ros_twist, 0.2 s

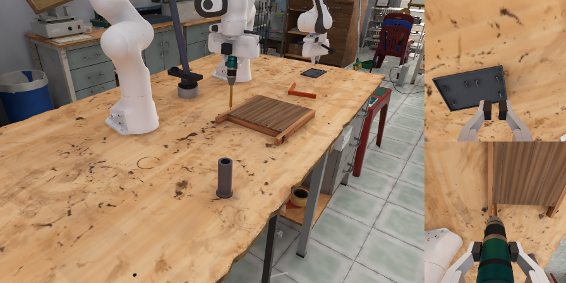R 319 -111 232, 0 -1 -100, 100 0 0, 35. L 376 639 80, 8 -9 -99, -25 -97 7, 10. Camera 935 -1072 560, -51 70 -50, 80 59 0

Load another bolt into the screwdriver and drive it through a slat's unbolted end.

right_twist: {linear: {x: 0.000, y: 0.000, z: 0.000}, angular: {x: 0.00, y: 0.00, z: 0.00}}
right_gripper: {position: 0.000}
left_twist: {linear: {x: -0.017, y: 0.118, z: -0.066}, angular: {x: 0.26, y: 0.29, z: 0.22}}
left_gripper: {position: 0.010}
